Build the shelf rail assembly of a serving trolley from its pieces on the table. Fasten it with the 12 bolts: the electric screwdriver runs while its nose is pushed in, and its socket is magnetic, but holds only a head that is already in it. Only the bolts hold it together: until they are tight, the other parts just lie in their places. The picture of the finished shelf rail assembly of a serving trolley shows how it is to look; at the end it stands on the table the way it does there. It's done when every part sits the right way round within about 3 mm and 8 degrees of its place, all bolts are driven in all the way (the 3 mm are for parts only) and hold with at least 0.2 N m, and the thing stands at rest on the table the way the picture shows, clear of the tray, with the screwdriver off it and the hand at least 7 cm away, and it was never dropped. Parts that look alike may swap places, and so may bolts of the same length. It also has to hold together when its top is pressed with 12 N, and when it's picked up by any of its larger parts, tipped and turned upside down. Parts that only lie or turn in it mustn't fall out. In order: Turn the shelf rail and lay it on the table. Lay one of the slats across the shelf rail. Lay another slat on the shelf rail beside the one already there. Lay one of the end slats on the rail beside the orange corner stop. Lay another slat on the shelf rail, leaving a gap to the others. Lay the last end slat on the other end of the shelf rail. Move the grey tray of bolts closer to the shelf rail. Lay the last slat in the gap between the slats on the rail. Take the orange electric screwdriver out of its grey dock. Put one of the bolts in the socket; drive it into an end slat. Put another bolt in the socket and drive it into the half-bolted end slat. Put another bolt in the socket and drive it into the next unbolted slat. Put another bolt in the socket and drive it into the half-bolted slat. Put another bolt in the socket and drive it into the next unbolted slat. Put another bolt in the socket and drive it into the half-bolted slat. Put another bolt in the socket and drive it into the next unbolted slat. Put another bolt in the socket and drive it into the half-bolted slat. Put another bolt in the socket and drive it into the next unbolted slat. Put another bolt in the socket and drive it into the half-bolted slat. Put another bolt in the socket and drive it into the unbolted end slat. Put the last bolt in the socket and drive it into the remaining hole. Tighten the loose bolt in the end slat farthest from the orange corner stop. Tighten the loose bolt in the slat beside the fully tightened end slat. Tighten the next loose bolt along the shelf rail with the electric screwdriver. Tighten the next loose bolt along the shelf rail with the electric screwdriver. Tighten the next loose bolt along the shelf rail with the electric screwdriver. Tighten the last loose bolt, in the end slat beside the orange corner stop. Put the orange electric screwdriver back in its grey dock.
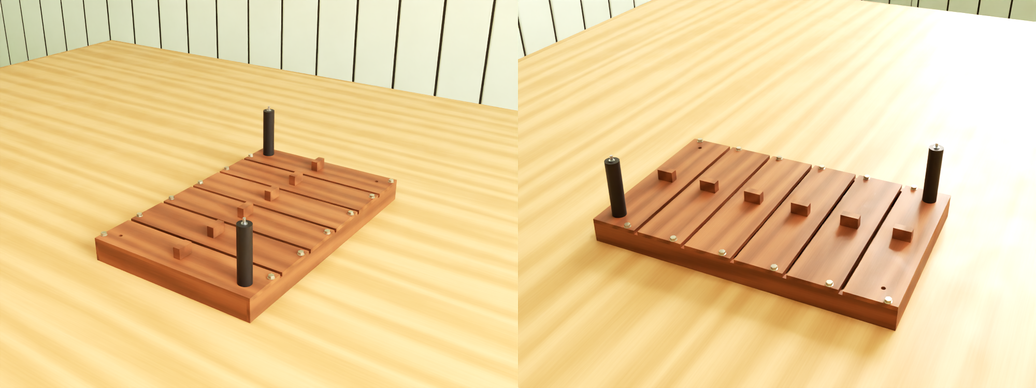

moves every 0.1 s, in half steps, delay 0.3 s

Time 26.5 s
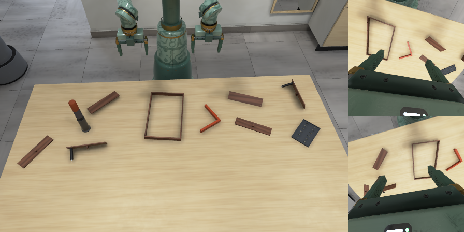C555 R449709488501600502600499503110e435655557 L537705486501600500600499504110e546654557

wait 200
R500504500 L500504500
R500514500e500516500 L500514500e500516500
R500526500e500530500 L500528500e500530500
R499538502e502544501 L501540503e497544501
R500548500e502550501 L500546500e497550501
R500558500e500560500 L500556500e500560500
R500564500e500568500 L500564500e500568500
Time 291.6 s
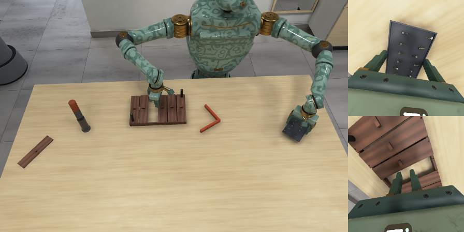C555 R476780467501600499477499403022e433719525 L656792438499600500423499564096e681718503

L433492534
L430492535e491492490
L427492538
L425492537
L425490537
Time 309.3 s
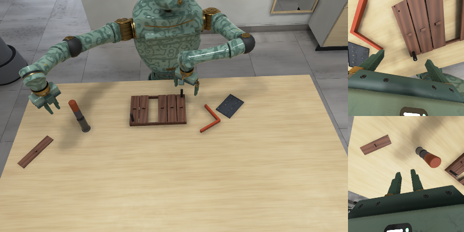C555 R361733422499600501565499576026e377699490 L509764480499600501415499553110e581703498

B490448515
B490448514
B490449514
B490452513
B491456512
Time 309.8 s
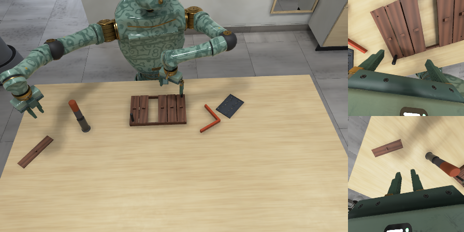C555 R343733416499600501561499579026e356699485 L489764481499600501413499549110e559703504

B492461511
B493466509
B495473507
B496481505
B498489503
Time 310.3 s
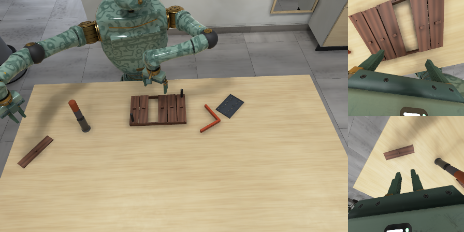C555 R326733410499600501557499582026e336699479 L468764482499600501410499544110e538703507

hold
hold
hold
hold
hold
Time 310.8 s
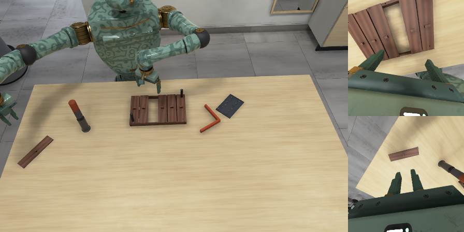C555 R320733407499600501556499583026e328699477 L461764482499600500410499543110e530703508

hold
hold
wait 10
R499502502
R497512501
R496530500
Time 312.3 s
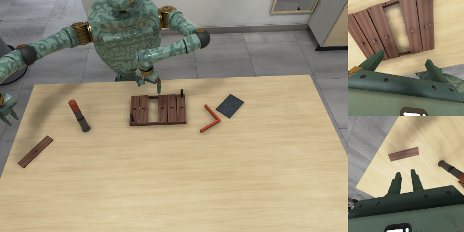C555 R320733407499600501556499583026e328699477 L461764482499600501410499543110e530703508

R495554502
R493574502
R489586500e476540512
R489592500500502500500
R488592502
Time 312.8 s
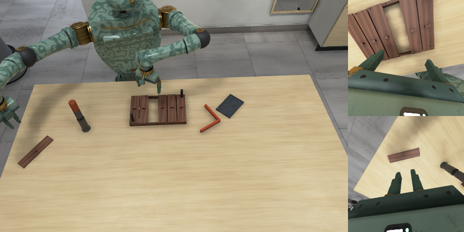C555 R320742407499600501556499583026e326703477 L461764482499600501410499543110e530703508

R488592502
R490596505
R491594507
R490584505
R491566501498502499500
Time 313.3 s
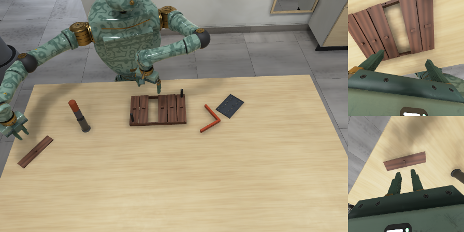C555 R317766407499600502556499583026e321714480 L461764482499600500410499543110e530703508

R496546500
R500526500
hold
hold
R499498502
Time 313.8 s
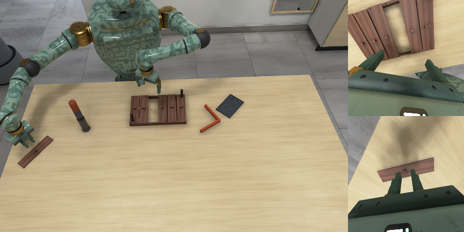C555 R315785408499600501557499582026e321723480 L461764482499600500410499543110e530703508

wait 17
R503502499
R504506495500498500500
R508514490
R510522487500498500500
R510526487
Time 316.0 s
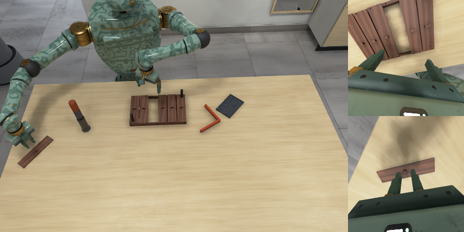C555 R315786408499600501557499582026e321724480 L461764482499600500410499543110e530703508

R506526491500498500500
R502522494
R501520496
R500516500
R500510500
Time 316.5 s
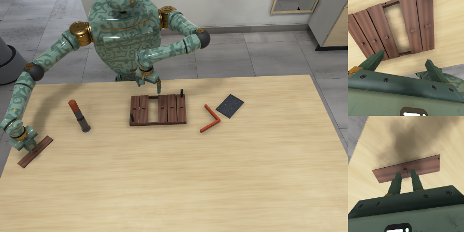C555 R317792405499600502555499583026e326727476 L461764482499600501410499543110e530703508

R502504501
hold
hold
R499498502500500500474
hold
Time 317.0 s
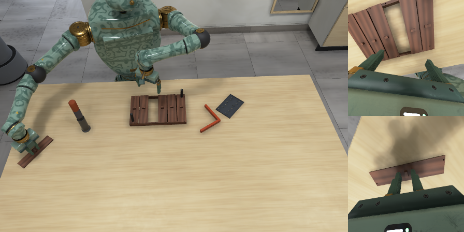C555 R317796404499600502555499583026e328728475 L461764482499600500410499543110e530703508

hold
hold
hold
R500498500
hold
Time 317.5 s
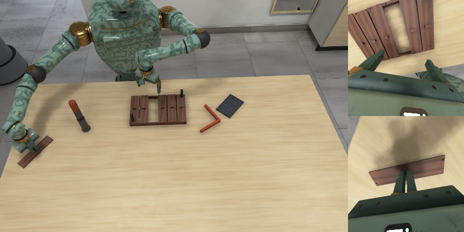C555 R317796404499600502555499583007e327728476 L461764482499600501410499543110e530703508

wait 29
R500494500 L507500503
R500488500 L519500507
R502472501 L538502513
R504456501 L554504517
R503438499 L572504524
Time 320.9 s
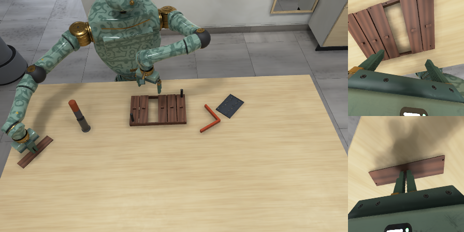C555 R317795404499600502555499583007e328728475 L462764482499600501410499543110e531704508

R501422496 L589502531
R499408497 L594504535
R497398501 L592506534
R496392500 L590506529
R497390501 L593506526
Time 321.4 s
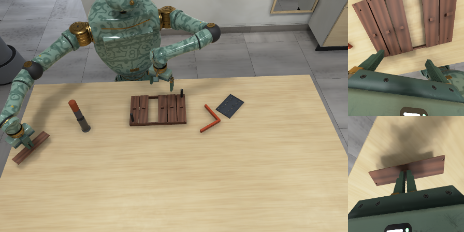C555 R318780403499600501555499583007e326722476 L480765487499600500410499543110e544704519

R499390502 L595504527
R501392503 L593504530
R507400503500494500500 L595504531
R517410507500488500500 L602506531
R536432517499474502500 L594506529
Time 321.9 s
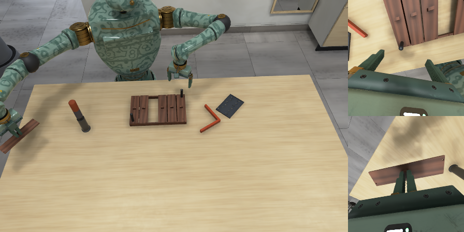C555 R317752403500600501555499583007e328709475 L505767495498600500410498543110e559706541

R558456527499460502500 L578506525
R572480535502448501500 L555506518
R583496539503440499500 L536504512
R594504546501434498500 L519502507
R599504550501430498500
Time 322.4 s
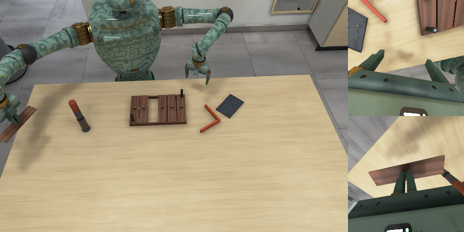C555 R327733407498600500535500594007e328699477 L528769502498600500410498543110e566710563

R598500552503428499500
R597496549503426499500 L500498500
R598494545501426498500
R598494541501428498500
R600498542503428499500
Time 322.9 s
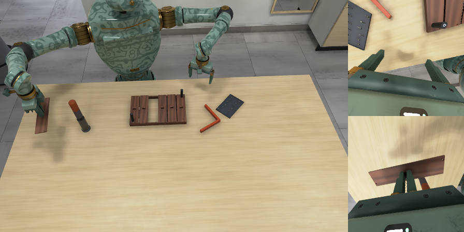C555 R352734418497600500473499596007e322700481 L532769503499600500410499543110e567711567

R602502542503428499500
R599502543501430498500
R593504541501432498500
R591504542501432498500
R595500544501430498500
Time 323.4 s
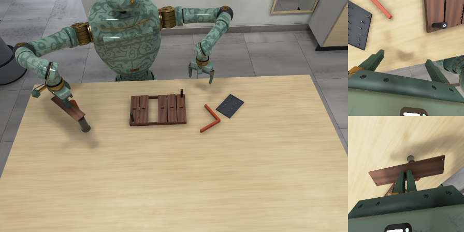C555 R379733428497600499420498560007e327698478 L532769503499600501410499543110e567710566

R598498545501428498500
R603498545501428498500
R603500543501428498500
R602502542501428498500
R601502544501428498500
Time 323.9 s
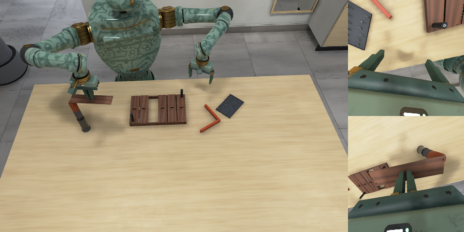C555 R405733440498600498400498500007e339695472 L532769503499600501410499543110e567710566

R600502546501428498500
R598500545501430498500
R595500542501434498500
R595498542501434498500
R595496542501430498500
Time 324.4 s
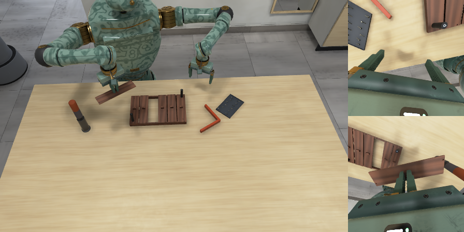C555 R432734452499600498421498439007e359691466 L532769503499600501410499543110e567710566

R595498542501430498500
R595500542501432498500
R584516538501440498500
R567536533501452498500
R539562520501470496500
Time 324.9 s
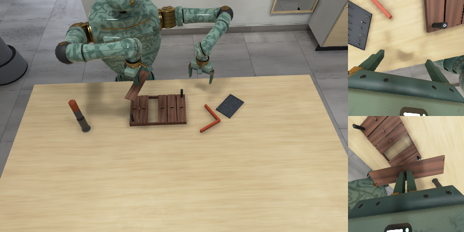C555 R457733463500600498472498404007e382688466 L532769503499600501410499543110e567710566

R519582507501484498500
R506600500501494498500e504568480
R503608499
R500606500
R498602499
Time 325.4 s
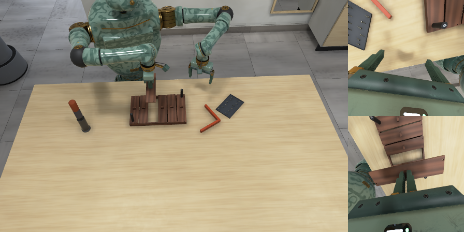C555 R469748469501600499504499400007e396693467 L532769503499600500410499543110e567710566

R497594501
R499586502
R499566504
R499542504
R499520502
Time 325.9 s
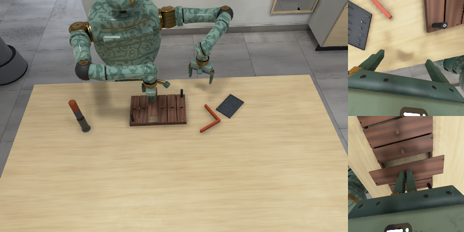C555 R469776469501600499504499400007e396711464 L532769503499600500410499543110e567710566

hold
hold
R499498502
hold
hold
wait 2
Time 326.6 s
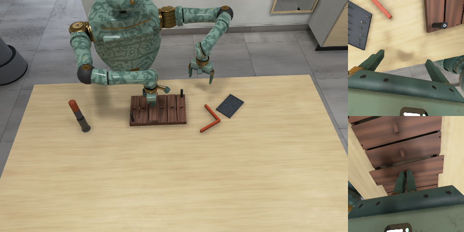C555 R469784469501600499504499400007e397717463 L532769503499600500410499543110e567710566

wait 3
R498500499
R498502499
R498508499
R498514499500502500500
R497516501
R497516501
R497512501
R500510500
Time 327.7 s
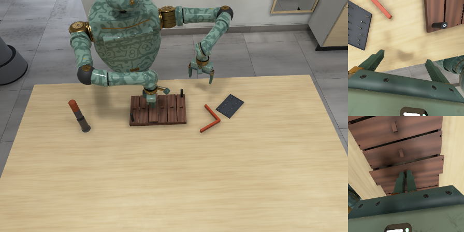C555 R469786469501600499503499400007e396718463 L532769503499600500410499543110e567710566

R500506500
R500504500
R500502500
R500502500
hold
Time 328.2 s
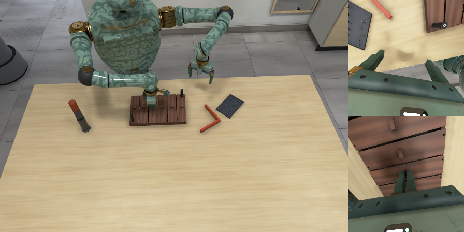C555 R469789469501600499503499400007e396721463 L532769503499600500410499543110e567710566

hold
R497500501
hold
hold
hold
hold
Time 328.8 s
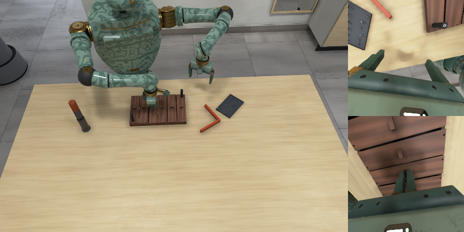C555 R469790469502600499503499400007e396721463 L532769503499600500410499543110e567710566

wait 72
R500500500500500500515
hold
hold
R499500502
R499498502
R499494502
R500488500
R498480499
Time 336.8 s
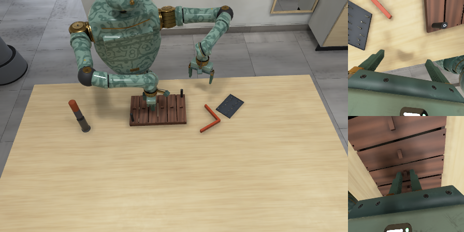C555 R469790469501600499503499400022e396721463 L532769503499600500410499543110e567710566

R499470497500502500540
R493454497500504500540
R484440496500506500540e481472495
R472428493500508500515
R463420490500512500500
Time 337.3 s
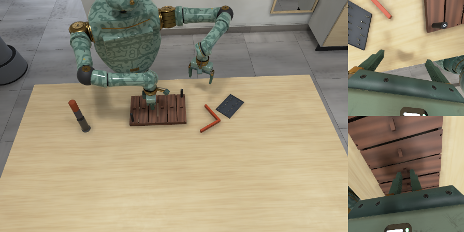C555 R469786468502600499502499400024e396718463 L532769503499600500410499543110e567710566

R458408488500514500500
R453402488502514501500
R455402489502514501500
R458408488499514502500
R458408486499514502500
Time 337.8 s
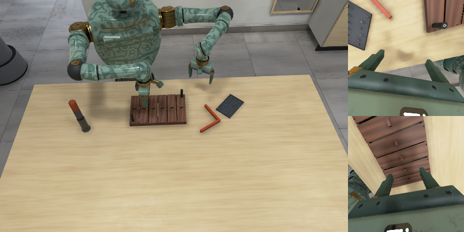C555 R461766466502600499493499400070e387708462 L532769503499600500410499543110e567710566

R455410484501516503500
R443422482502518501500
R428440480500522500500
R414466477500528500500
R406486476501532503500
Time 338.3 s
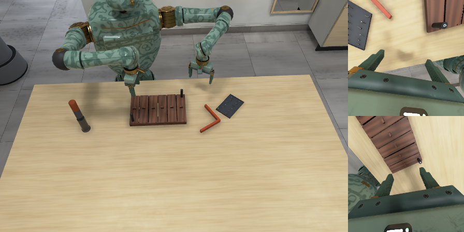C555 R450742462501600499480499402070e376693464 L532769503499600500410499543110e567710566

R408496472501532503500
R409500468499530502500
R404502466499532502500
R397504466499534502500
R397502466500534500500
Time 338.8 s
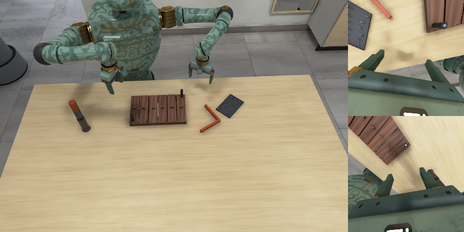C555 R428733455501600499456499410070e356689467 L532769503499600500410499543110e567710566

R397500468500534500500
R396498470499534502500
R398498470501532503500
R410498473501530503500
R428500476499526502500
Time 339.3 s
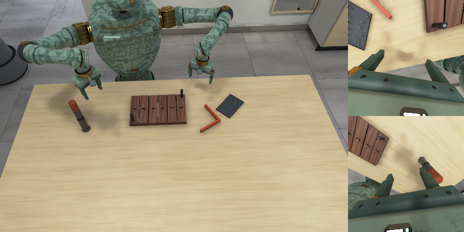C555 R402733446501600498431500427070e334693475 L532769503499600500410499543110e567710566

R448500484499518502500
R467500491499512502500
R484500496
hold
hold
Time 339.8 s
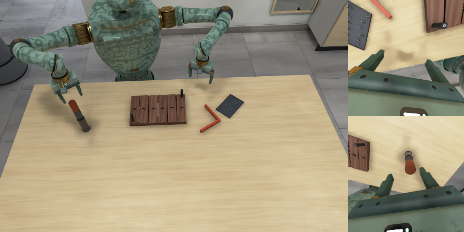C555 R380733439500600498416499446070e323696483 L532769503499600500410499543110e567710566

hold
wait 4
R500502500
R498510499
R498524499
R498540499
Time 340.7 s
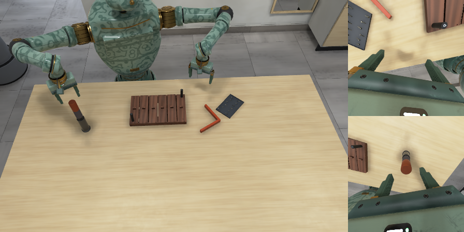C555 R378733439500600498415499448070e322696483 L532769503499600500410499543110e567710566

R500552500
R499560502
R499562504
R499562504
R497552501
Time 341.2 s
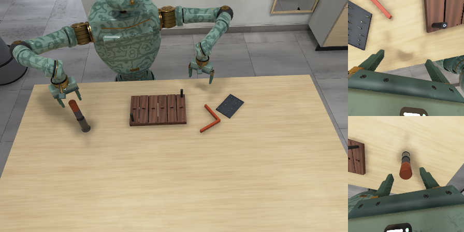C555 R378742438500600498415499448070e321700483 L532769503499600500410499543110e567710566

R498542499
R500526500
R499514502
hold
hold
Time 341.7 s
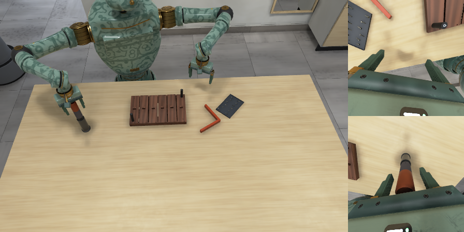C555 R378757438500600498415499448070e319706483 L532769503499600500410499543110e567710566

R500498500500500500460
R500498500500500500460
R501498503500500500460
R499500502500500500460
hold
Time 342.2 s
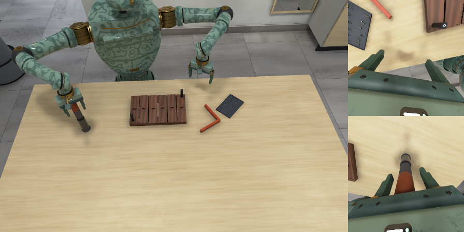C555 R378758438500600498414499448070e319707483 L532769503499600500410499543110e567710566

hold
hold
hold
hold
hold
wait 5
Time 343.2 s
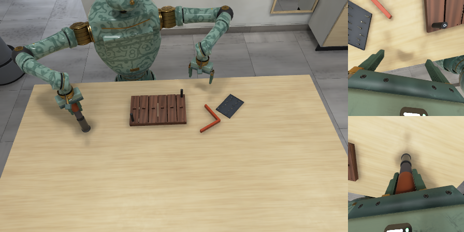C555 R378758439500600498415499448034e319707483 L532769503499600500410499543110e567710566

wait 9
R500494500 L497496497
R499486502 L495490491
R500468500 L493484484500500500460
R502444501 L491480479500500500460
R503428499 L490480477500498500460
R503420499 L489482479500498500460e494482476
R500416500 L493486486500500500460
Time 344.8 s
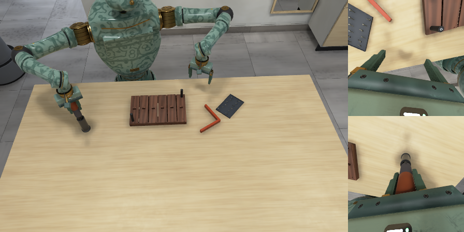C555 R378754439500600498414499448034e319706483 L530767500499600501410499543088e566709564

R497416503 L496492494498500499473
R497420503
R499422502
R501434503
R501454503
